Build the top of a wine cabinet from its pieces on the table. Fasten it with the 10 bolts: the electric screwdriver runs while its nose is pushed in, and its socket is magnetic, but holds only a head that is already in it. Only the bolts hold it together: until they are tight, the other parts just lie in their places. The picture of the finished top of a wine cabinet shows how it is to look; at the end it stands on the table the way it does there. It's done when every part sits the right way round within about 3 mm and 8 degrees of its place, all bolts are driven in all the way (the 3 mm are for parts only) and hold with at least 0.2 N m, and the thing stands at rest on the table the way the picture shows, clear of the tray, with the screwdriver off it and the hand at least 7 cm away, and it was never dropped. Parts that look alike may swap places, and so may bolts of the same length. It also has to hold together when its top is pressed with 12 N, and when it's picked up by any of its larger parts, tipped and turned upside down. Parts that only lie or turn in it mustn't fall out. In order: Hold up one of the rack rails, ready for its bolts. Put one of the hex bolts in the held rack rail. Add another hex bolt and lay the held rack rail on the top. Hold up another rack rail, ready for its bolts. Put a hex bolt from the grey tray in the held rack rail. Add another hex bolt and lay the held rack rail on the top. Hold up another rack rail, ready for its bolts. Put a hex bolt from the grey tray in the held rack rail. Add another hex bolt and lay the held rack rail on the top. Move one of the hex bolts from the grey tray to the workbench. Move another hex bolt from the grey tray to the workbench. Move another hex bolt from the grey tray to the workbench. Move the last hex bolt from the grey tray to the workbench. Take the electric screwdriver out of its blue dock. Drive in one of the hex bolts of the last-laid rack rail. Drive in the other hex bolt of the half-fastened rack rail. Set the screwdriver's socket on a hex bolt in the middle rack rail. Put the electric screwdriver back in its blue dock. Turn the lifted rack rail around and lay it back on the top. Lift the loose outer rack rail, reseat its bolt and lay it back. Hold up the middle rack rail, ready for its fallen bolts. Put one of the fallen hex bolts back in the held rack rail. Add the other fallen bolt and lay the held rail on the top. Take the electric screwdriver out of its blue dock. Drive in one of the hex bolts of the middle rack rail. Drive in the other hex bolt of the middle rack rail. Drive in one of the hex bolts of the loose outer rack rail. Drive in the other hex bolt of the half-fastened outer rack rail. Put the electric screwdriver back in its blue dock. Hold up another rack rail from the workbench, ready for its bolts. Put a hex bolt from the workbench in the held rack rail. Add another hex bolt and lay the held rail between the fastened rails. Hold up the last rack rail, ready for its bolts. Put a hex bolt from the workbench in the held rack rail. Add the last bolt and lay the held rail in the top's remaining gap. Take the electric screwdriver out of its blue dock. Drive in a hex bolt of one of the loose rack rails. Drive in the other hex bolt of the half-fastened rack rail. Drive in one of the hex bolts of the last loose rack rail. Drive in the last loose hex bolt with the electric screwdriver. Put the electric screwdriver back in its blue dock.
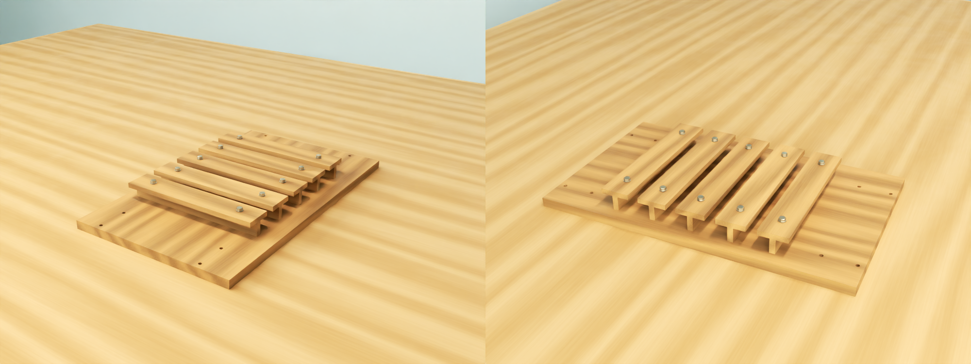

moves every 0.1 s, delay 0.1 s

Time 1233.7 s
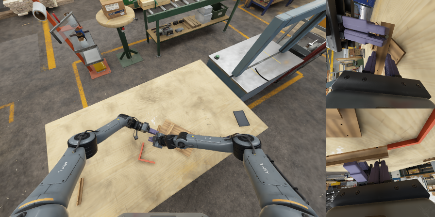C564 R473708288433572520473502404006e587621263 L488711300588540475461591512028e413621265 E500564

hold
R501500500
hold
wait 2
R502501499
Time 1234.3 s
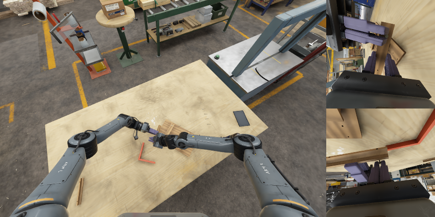C564 R473708288433572520473502404006e587621263 L488711300588540475461591512028e413621265 E500564

R504502498
R505503498
R505503498
R505502499
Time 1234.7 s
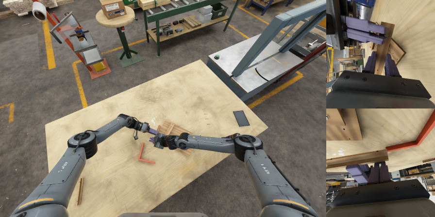C564 R475709287433572521473502404006e589621262 L487711300588541475461591512028e413621265 E500564

R504502499
hold
hold
R500500500
hold
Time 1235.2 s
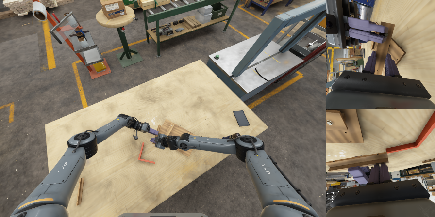C564 R476710287433572521473502404006e590621262 L488711300588541475461591512028e413621265 E500564

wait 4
L500500500500501500500
hold
R501500500
hold
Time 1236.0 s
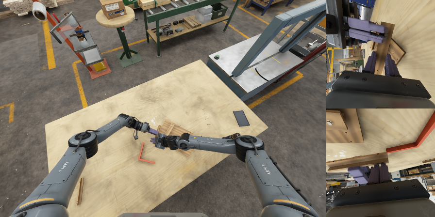C564 R476710287433572521473502404006e590621262 L488711300588541474461591512028e414621265 E500564

L499500500
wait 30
R500500500500500500514
R500500500500500500508
hold
hold
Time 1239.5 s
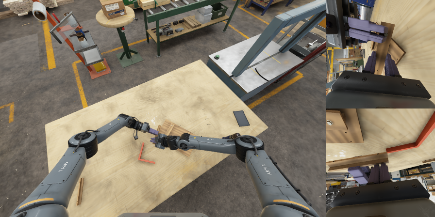C564 R476710287433572521473502404017e590621262 L487712300588541474461591512028e414621265 E500564

hold
R501498500e500496503
R502496500
R504491501500499500500
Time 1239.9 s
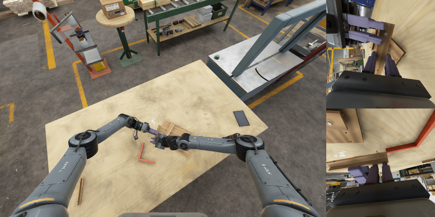C564 R476709287433572521473502404014e590620262 L487712300588541474461591512028e414621265 E500564

R507485500
R514483503500497498500
R521486507500494497500
R528495515501491495500
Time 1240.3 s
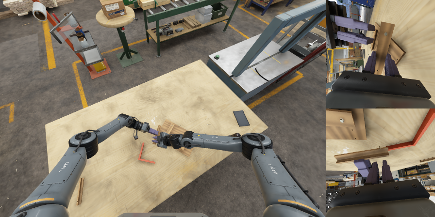C564 R482703288434573517478503403014e596615264 L487712300588541474461591512028e414621265 E500564

R533507520501487493500
R535514523500485493500e499480515
R536516525500485492500
R538516525500485492500
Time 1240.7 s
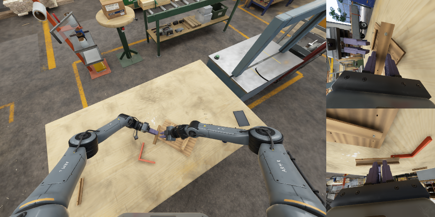C564 R498708298440580505499505400014e597606269 L488712300588541474461591512028e414621265 E500564

R538517524500485492500
R538517525500485491500
R537517525500485491500
R536516524500486492500
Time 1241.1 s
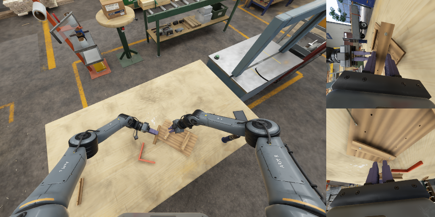C564 R514715308451587492523504403014e590602275 L488712300588541474461591512028e414621265 E500564

R534515522500487493500
R527511518501489494500
R519507513501492495500
R510504507500496497500
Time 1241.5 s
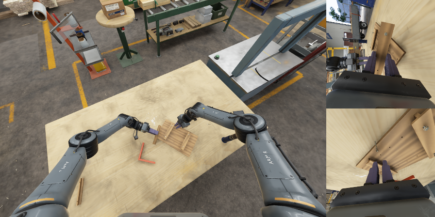C564 R527720316461591485539502408014e580602279 L488712300588541474461591512028e414621265 E500564

R504502502
hold
hold
hold
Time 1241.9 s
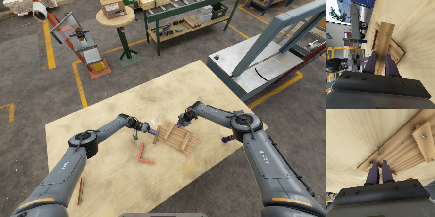C564 R528721317462591485540501408014e579602279 L488712300588541474461591512028e414621265 E500564

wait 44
R500501500
R500504500500501500500
R500508500500502500500
R499512500500503500500
R499514500500503500500
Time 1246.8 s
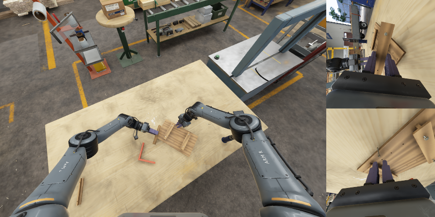C564 R528723317461591485538501407014e578605278 L488712300588541474461591512028e414621265 E500564

R499512500500502500500
R500509500
R501507501500501500500
R500505500
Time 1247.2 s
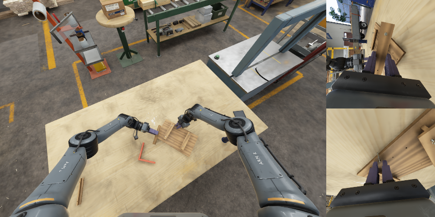C564 R527728317461591486535501406014e575608277 L488712300588541474461591512028e414621265 E500564

hold
hold
hold
hold
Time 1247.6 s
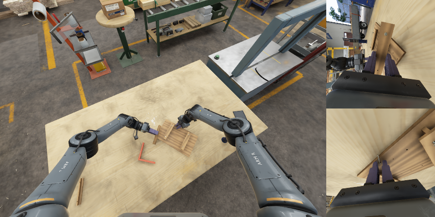C564 R527729317461591486535501406014e574608277 L488712300588541474461591512028e414621265 E500564

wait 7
R499501500500500500486
hold
hold
hold
hold
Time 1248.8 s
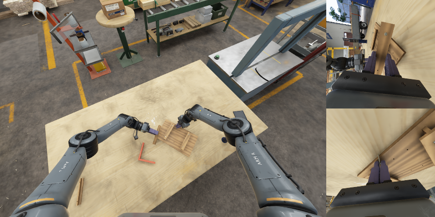C564 R527729317461591487535501406006e574608277 L488712300588541474461591512028e414621265 E500564

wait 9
R500501499
hold
hold
R500499499
R499496499
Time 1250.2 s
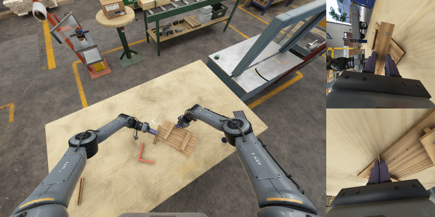C564 R527729317461591487535501406006e575608277 L488712300588541474461591512028e414621265 E500564

R496487499500501501500
R492479500500503501500e519483505
R483474499500507503500
R472472497500510506500
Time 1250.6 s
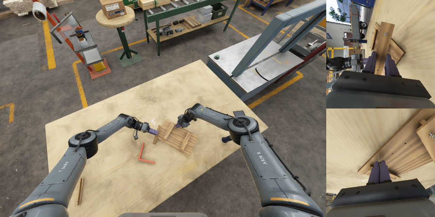C564 R525722317459591488531502405006e582603278 L488712300588540474461591512028e413621265 E500564

R462473496500514507500
R456476496499517508500
R452477496499518509500e509505493
R452477496500518509500
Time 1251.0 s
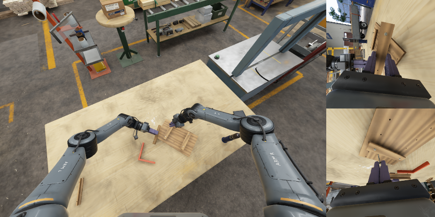C564 R507710315448585498509503400006e588602276 L487711300588541474461591512028e414621265 E500564

R453477497500518509500
R455479497500517509500
R461486498500514508500
R468495499500511506500e490512496
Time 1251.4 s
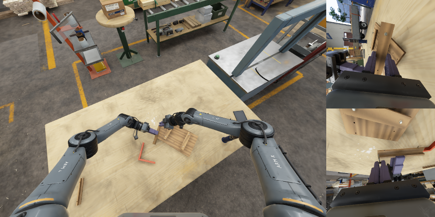C564 R487700314439578513482502402006e588608273 L488711300588541474461591512028e414621265 E500564

R478507500501507503500
R486514501501503501500
R493515501500501501500
R496510502
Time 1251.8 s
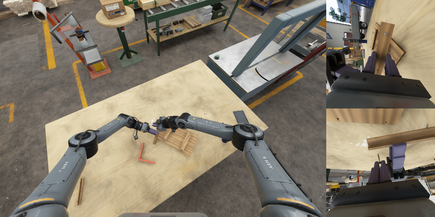C564 R478704315437575519473502404006e582613272 L487711300588541474461591512028e414621265 E500564

R499505501
hold
hold
hold
R500500500
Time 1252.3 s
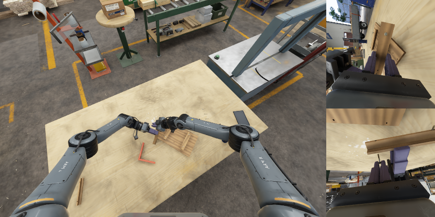C564 R478706315437575519473502404006e581614271 L488711300588541474461591512028e414621265 E500564

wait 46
R500502500
R502504499
R503505498
R504503499
R503502499
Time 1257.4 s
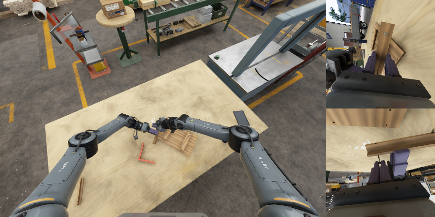C564 R479707314437575519473502404006e581615271 L488711300588541474461591512028e414621265 E500564

R502501499
R502501499
R502501500
R502501500
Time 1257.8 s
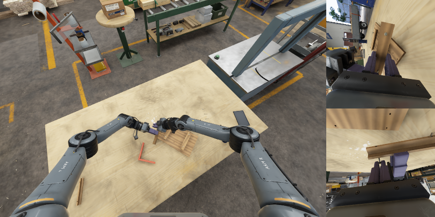C564 R480708314437575519473502404006e582615270 L488711300588541474461591512028e414621265 E500564

R502501499
R502501499
R502501500
hold
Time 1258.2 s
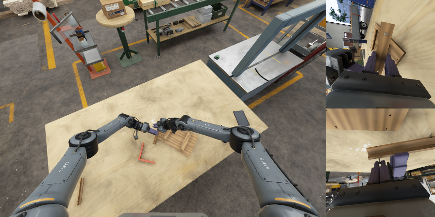C564 R480708314436575519473502404006e583615270 L488712300587541474461591512028e414621265 E500564

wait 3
R500501500
R499501501
R499501501
R500501501
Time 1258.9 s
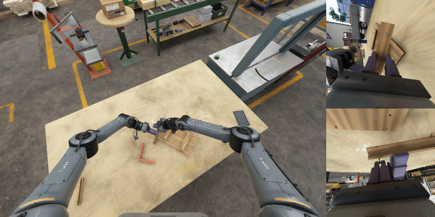C564 R480708314437575519473502404006e582615270 L487712300587541474461591512028e414621265 E500564

hold
R502501500
R502502500
R502502500
hold
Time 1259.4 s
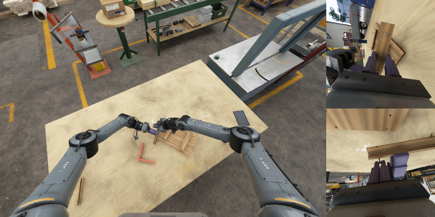C564 R480708314436575519473502404006e582615270 L488712300587541474461591512028e414621265 E500564

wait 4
R500501501
R498500501
hold
R499501500
R501502500
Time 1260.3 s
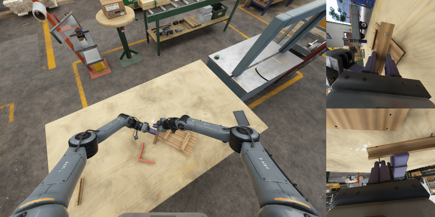C564 R479708314437575519473502404006e582615270 L487711300588541474461591512028e414621265 E500564

R502502500
R502502500
R502502500
hold
